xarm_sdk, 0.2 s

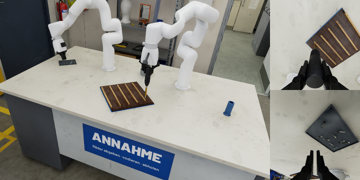R 191 -698 78, 10 35 -93, -99 10 -7, 8. L 401 123 243, 1 1 -100, -1 -100 -1, 35. Camera 1533 415 805, -81 -26 -52, -35 93 7
right.set_servo_cartesian([191.3, -697.6, 78.1, -175.9, 20.8, -94.1])
right.set_gripper_position(76)
left.set_servo_cartesian([401.1, 123.0, 243.1, -179.2, -0.4, -0.3])
left.set_gripper_position(331)

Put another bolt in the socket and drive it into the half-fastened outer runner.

right.set_servo_cartesian([175.9, -729.9, 72.3, -179.2, 18.2, -107.7])
right.set_gripper_position(86)
left.set_servo_cartesian([401.2, 122.6, 244.4, -179.2, -0.4, -0.3])
left.set_gripper_position(0)
